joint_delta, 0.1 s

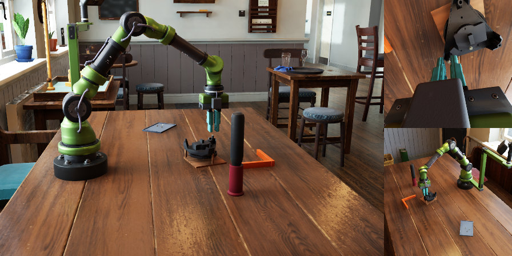R joints -10 31 3 91 -20 68 79, 452 97 107, 0 0 -100, -99 -11 0, 13. Camera 201 -1313 489, 12 96 -26, 99 -12 0

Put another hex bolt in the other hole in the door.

R501509500506506482506500
